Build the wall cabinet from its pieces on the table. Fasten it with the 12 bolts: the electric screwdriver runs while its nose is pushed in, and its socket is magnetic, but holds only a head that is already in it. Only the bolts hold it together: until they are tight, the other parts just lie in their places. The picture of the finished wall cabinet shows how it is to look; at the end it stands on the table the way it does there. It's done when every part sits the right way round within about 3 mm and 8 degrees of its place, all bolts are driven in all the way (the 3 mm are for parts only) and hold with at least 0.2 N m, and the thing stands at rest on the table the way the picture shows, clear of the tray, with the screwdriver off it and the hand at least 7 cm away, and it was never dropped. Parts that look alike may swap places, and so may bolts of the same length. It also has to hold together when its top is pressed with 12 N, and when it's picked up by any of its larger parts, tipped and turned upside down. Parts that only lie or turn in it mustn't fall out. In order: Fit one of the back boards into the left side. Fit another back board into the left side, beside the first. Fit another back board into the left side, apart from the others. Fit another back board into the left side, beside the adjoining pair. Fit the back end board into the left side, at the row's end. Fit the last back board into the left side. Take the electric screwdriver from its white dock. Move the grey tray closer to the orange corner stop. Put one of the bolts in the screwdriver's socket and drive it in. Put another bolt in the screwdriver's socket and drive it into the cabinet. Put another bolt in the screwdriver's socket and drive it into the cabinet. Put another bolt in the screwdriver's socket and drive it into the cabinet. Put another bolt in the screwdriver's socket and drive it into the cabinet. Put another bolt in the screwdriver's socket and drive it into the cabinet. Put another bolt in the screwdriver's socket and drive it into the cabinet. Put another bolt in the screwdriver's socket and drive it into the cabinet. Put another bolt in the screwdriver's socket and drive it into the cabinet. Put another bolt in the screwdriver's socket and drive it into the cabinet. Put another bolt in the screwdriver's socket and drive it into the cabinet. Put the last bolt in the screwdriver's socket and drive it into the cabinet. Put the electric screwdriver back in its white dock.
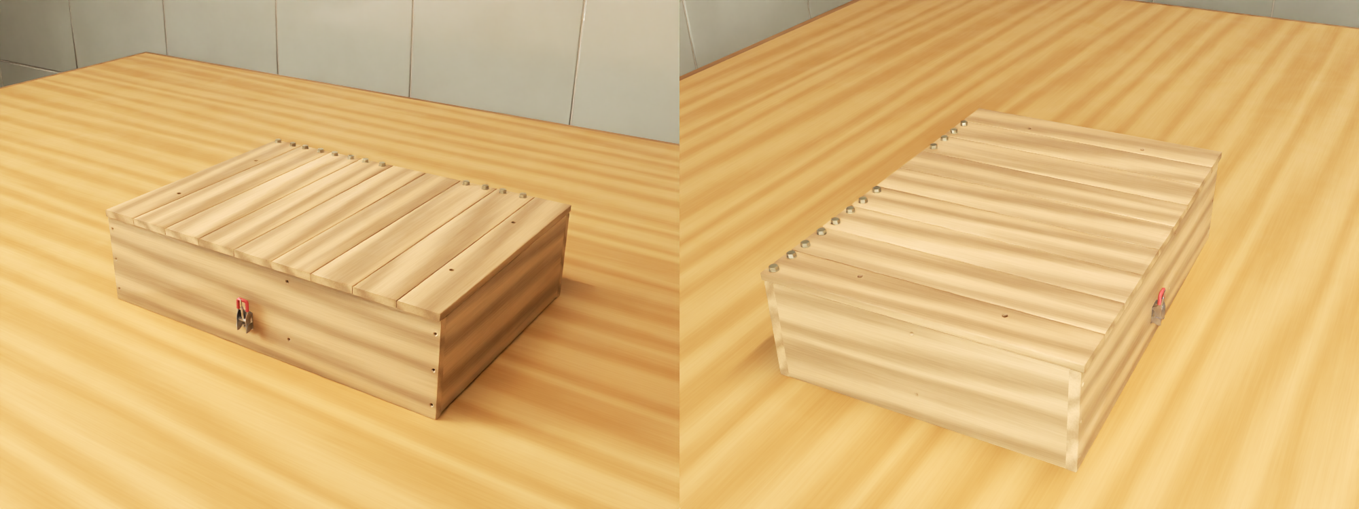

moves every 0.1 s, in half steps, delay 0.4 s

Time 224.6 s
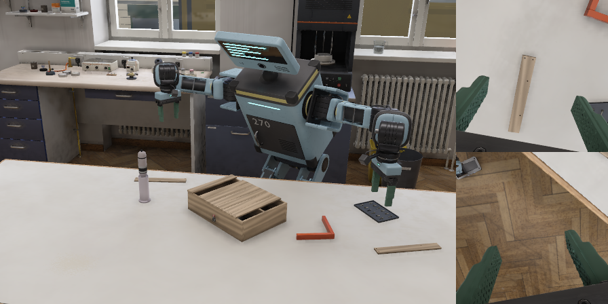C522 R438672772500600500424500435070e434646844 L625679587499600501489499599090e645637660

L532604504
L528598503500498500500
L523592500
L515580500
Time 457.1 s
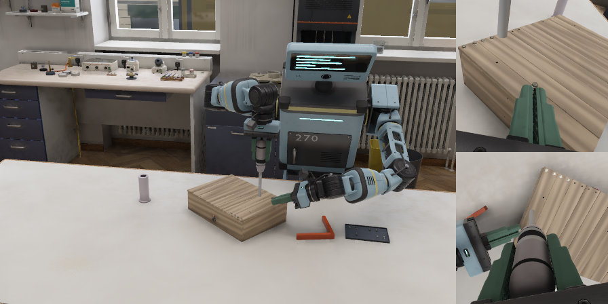C522 R534656616500600500403500526033e494622681 L545700623410535525526499597002e660685647

R554490508 L517494493502502508500
R526500505
R509504502 L498500501500500500500
R500504500 L498500501
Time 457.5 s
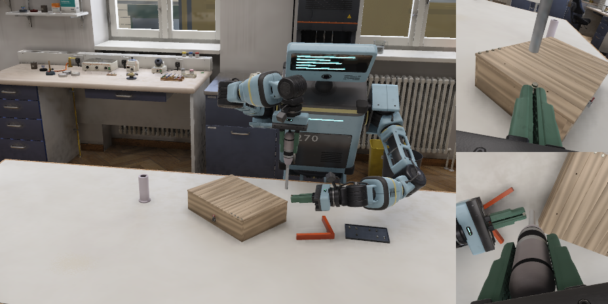C522 R556651618500600500403500526033e507618675 L560695619405517526526500597002e672693651

R498502501
hold
hold
hold
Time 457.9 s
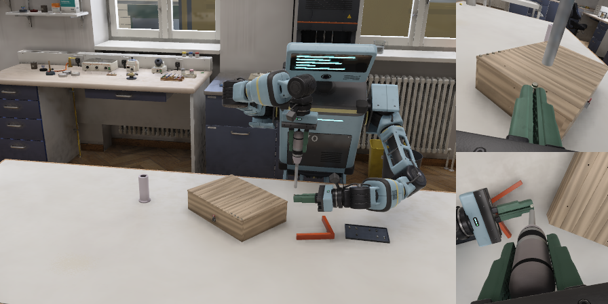C522 R561651619501600500403500526033e511617673 L561694618405515526527500596002e672694652

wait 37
R500502500
R499512498
R499520496
R500522494e498504499
R501518496
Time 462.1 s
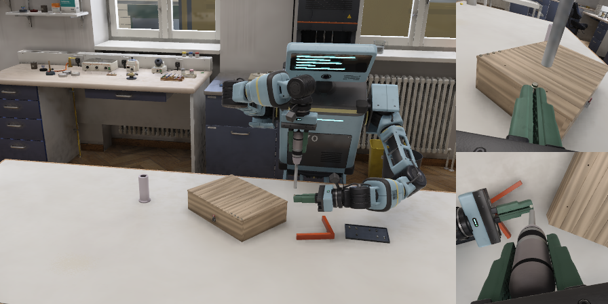C522 R561651619500600500403500526033e511617673 L561694618405515526527500596002e673694652

R500514500
R499512502
R500508500
R502510499
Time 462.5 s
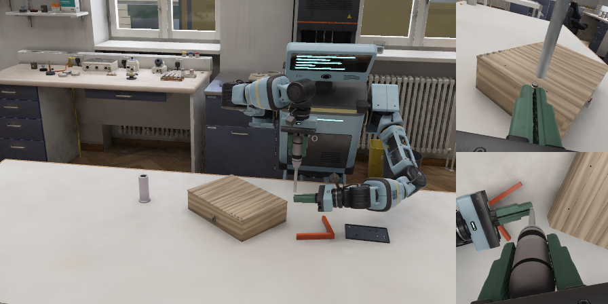C522 R561655618500600500403500526033e510618673 L561694618405515526526500596002e673693652

R504512499
R504512501
R502510501
hold
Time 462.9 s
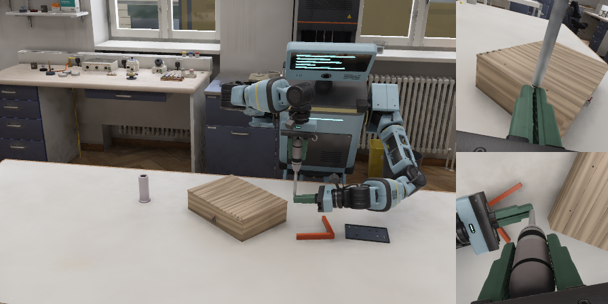C522 R561657618501600500403501526033e509619673 L561695618405516526526499596002e672693652

hold
hold
R502502501
R501498502
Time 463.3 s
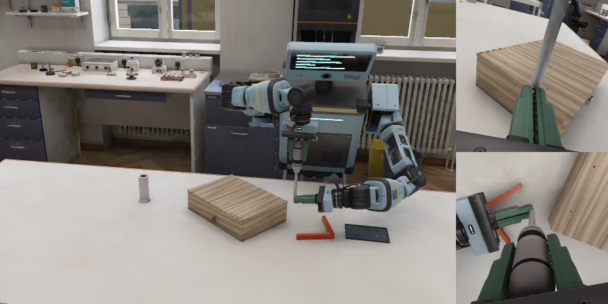C522 R562658618500600500403500526033e510620673 L561695618405516526527499596002e673693652

hold
hold
hold
hold
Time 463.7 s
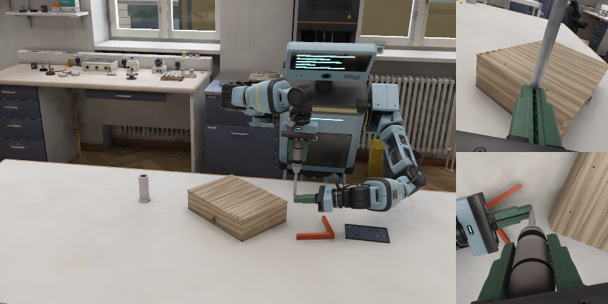C522 R561658618500600500403500526033e510619673 L561695618405516526527500596002e672693652

hold
hold
hold
hold
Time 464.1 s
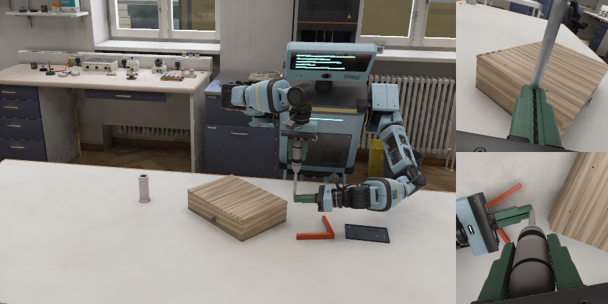C522 R561658618500600500403500526033e509619673 L561694618405516526527500596001e672693652

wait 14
L500498500501500502514
L500498500501500502512
hold
L499498502500500500500
hold
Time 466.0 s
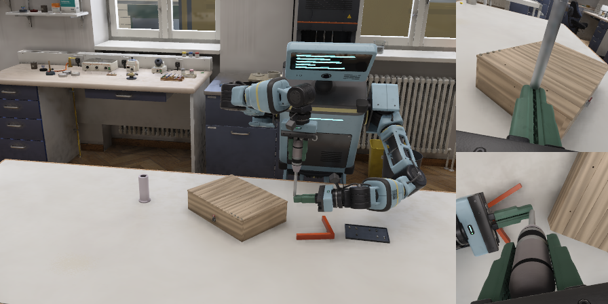C522 R561658618500600500403500526033e509619673 L561694618405516526527500596001e672693652

hold
hold
hold
R500494500 L504502499
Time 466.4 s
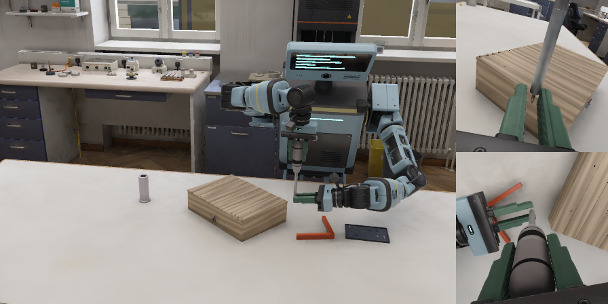C522 R561658618501600500403500526033e509620673 L561694618405515526527500596013e672693652

R500488500 L510500497
R498478501 L521498494492500494500
R492468500 L535502492479502483500
R475470501 L553510489460508469495
R448488498 L575522485442514454500
R420506497 L592530481431522445500
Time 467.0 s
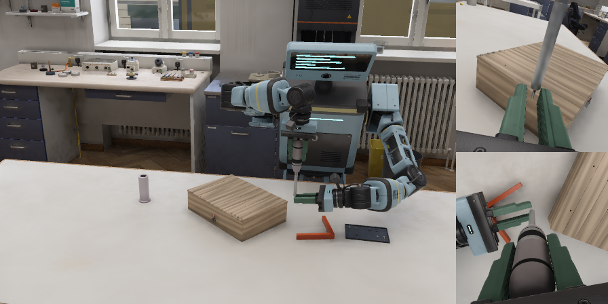C522 R561657618500600500403500526033e510619673 L562694618405515526526500596013e673693653

R399518497 L604536479430532443500
R389524498 L613538479434540443500
R387524498 L616536478439546446500
R387524498 L621534479447550450500
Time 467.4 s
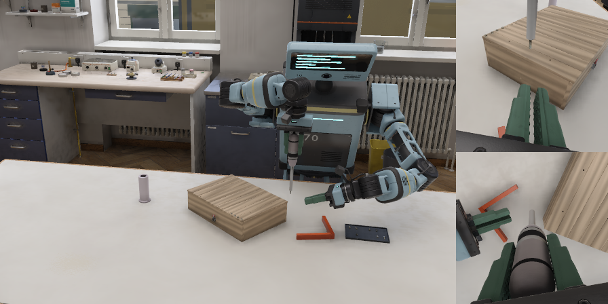C522 R555653618500600500403500526033e507618675 L573696616412542523534521592006e682683648

R390524499 L621534479456554452500e536458502
R396526498e459514532 L619534479462558454500
R410522496 L615530481467562457500
R431518496 L607530483474562459500
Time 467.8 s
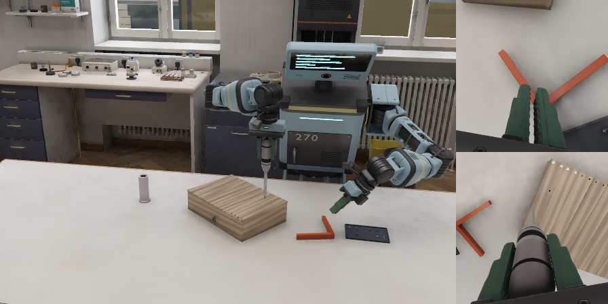C522 R532658618501600500403501526033e493622681 L597704611443582511569540561006e692669646

R463516500 L591528485482560464500
R484512502 L570530489488554470500
R496508501 L542532495492540479500
R500504500 L518530499495526489500
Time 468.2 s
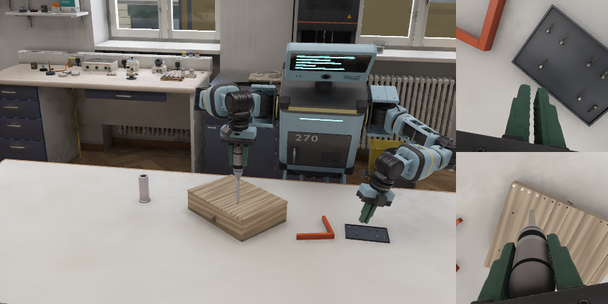C522 R510663617501600500403501526033e484626688 L622711606476597500596524514006e701662648

L506522500
L500512500499502498500
hold
L498502501
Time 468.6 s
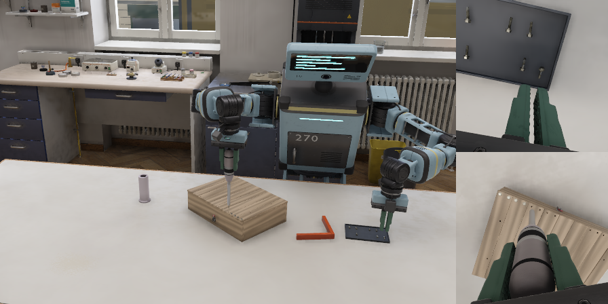C522 R505666618501600500403500526033e482628689 L638718604496600495597502474006e704661649

hold
hold
hold
hold
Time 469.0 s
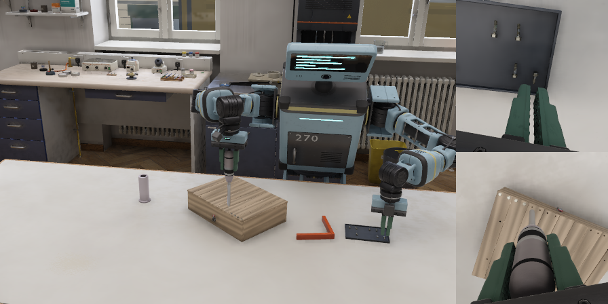C522 R505667618501600500403501526033e482628689 L638721604498600494595500469006e704662649

hold
hold
hold
hold
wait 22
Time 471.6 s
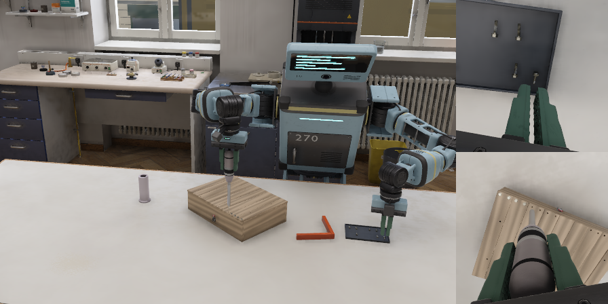C522 R505667618501600500403501526033e482628689 L638721604498600494595500469006e704662649

hold
hold
hold
hold
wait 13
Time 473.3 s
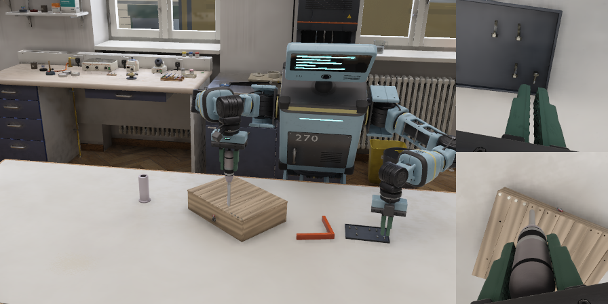C522 R505667618501600500403501526033e482628689 L638721604498600494595500469006e704662649

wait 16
R500500500 L500502500
R499508498 L501514504500496500500
R499514496 L502528508500490500500
R497516497 L502526506500492500500
R498514499 L501516502
R500512500 L500508500
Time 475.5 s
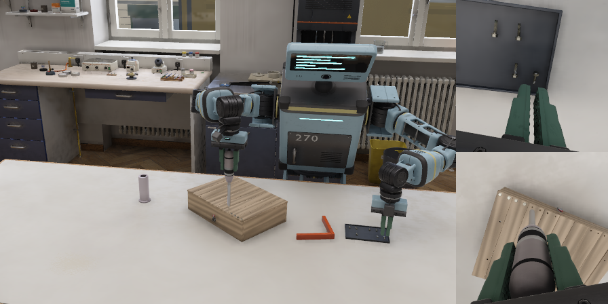C522 R505667617501600500403501526033e482628689 L638721604498600494595500469006e704662649

R500518500 L500506500
R500522500
R500522500
R500512500
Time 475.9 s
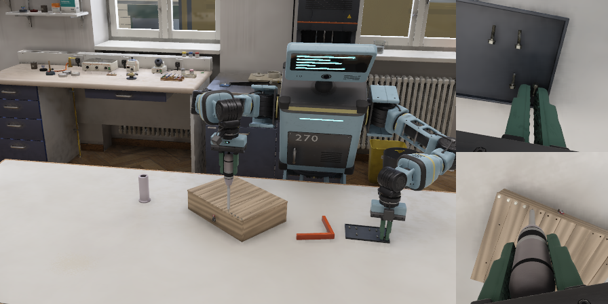C522 R504670617501600500403501526033e482630689 L639726605499600494597500474006e704664650

hold
R500510500 L499502498500500500497
hold
hold
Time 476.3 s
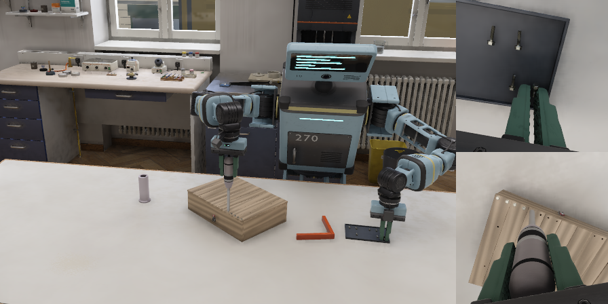C522 R504672617500600500403500526033e481631689 L639726605498600494597500474006e704665650

hold
L500502500500500500497
hold
hold
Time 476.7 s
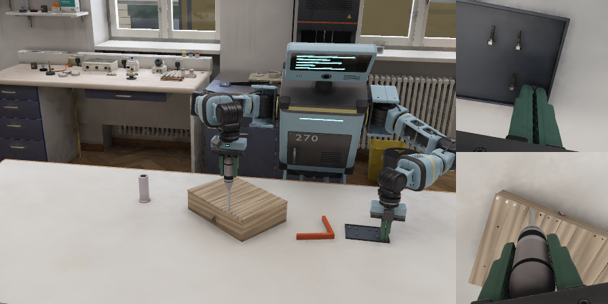C522 R504672617500600499403500526033e481631689 L639726605498600494597500474002e704665650

hold
hold
hold
hold
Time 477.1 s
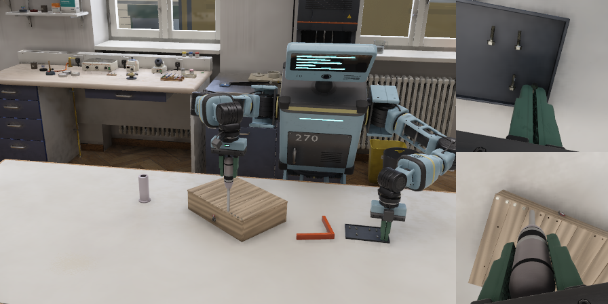C522 R504672617500600500403500526033e481631689 L639726605498600494597500474002e704665650

hold
hold
hold
hold
